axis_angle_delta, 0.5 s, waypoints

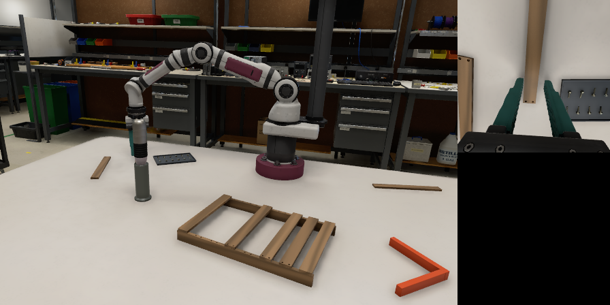R 65 -528 27, -1 0 -100, -54 84 1, 34. Camera 1126 136 428, -91 -27 -31, -29 96 3

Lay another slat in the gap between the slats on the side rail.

position: -0.6 -0.6 -0.8; rotation: -0.72 -0.69 -0.10 0.6
